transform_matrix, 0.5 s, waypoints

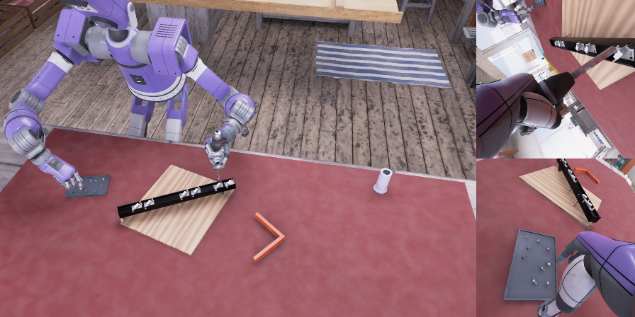R 534 -80 51, -10 -15 -98, 12 98 -16, 50, tips 15 3 124, 15 91 126, 7 43 74, -10 40 66. L 481 468 195, 91 36 -22, -34 93 16, 0, tips 37 -65 102, 20 -35 72, 5 -34 71, -9 -30 67. Base. Camera 1317 710 1082, -70 -15 -70, -21 98 -1
right matrix: -0.987 0.121 -0.104 0.534 0.135 0.980 -0.146 -0.080 0.085 -0.158 -0.984 0.051; gripper: 0.050; thumb: 0.015 0.003 0.124; index: 0.015 0.091 0.126; middle: 0.007 0.043 0.074; ring: -0.010 0.040 0.066
left matrix: -0.258 -0.336 0.906 0.481 0.068 0.929 0.364 0.468 -0.964 0.155 -0.217 0.195; gripper: 0.000; thumb: 0.037 -0.065 0.102; index: 0.020 -0.035 0.072; middle: 0.005 -0.034 0.071; ring: -0.009 -0.030 0.067
base: 0.000 0.000 0.000

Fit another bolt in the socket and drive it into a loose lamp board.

right gripper: 0.049; thumb: 0.015 0.002 0.124
left matrix: -0.290 -0.331 0.898 0.489 0.051 0.932 0.359 0.477 -0.956 0.150 -0.253 0.192; thumb: 0.034 -0.072 0.098; index: 0.022 -0.043 0.055; middle: 0.006 -0.042 0.056; ring: -0.009 -0.042 0.050
